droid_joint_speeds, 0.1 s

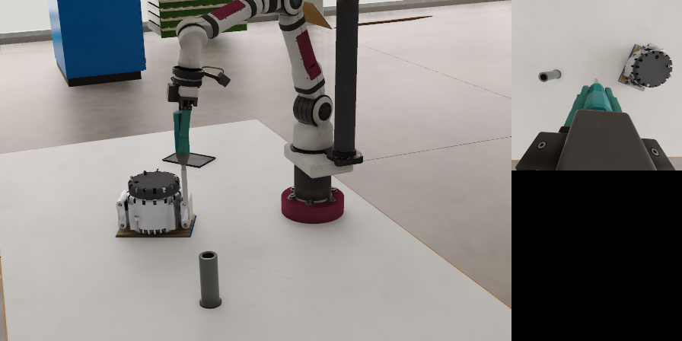R joints -21 13 93 -26 78 7, 386 132 1049, 16 0 -99, -12 -99 -2, 31. Camera 748 1583 1561, -32 -87 -36, -93 36 -2

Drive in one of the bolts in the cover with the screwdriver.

[0.59, -0.31, 0.31, 0.13, -0.05, -0.59, 1.00]
